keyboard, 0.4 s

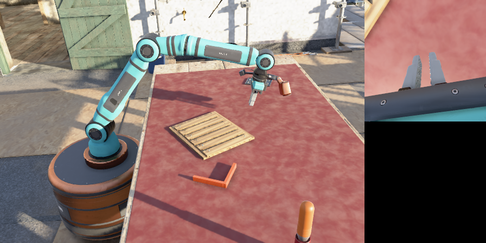R 280 763 1489, -26 96 1, 10 2 99, 15. Base. Camera 832, -4 49 87, 100 8 0

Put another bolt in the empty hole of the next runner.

> d15 f3 w51 k1 e16 l2
